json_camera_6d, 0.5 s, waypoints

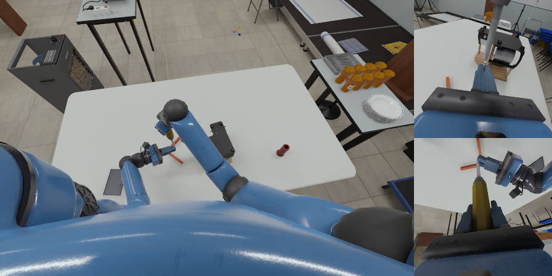R -181 -45 723, -38 17 91, -59 71 -37, 36. L -178 56 882, 84 -29 47, 49 78 -40, 2. Base. Camera 977, 0 -46 -89
{"right": {"position": [-0.181, -0.045, 0.723], "rotation": [0.714, 0.679, 0.171, -0.591, 0.715, -0.374], "gripper": 0.036}, "left": {"position": [-0.178, 0.056, 0.882], "rotation": [0.248, -0.561, -0.790, 0.487, 0.777, -0.399], "gripper": 0.002}, "base": [0.000, 0.000, 0.000]}

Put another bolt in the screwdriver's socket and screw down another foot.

{"right": {"position": [-0.180, -0.045, 0.722], "rotation": [0.714, 0.679, 0.170, -0.591, 0.715, -0.374], "gripper": 0.027}, "left": {"position": [-0.179, 0.051, 0.874], "rotation": [0.249, -0.558, -0.792, 0.474, 0.783, -0.402], "gripper": 0.000}, "base": [0.000, 0.000, 0.000]}
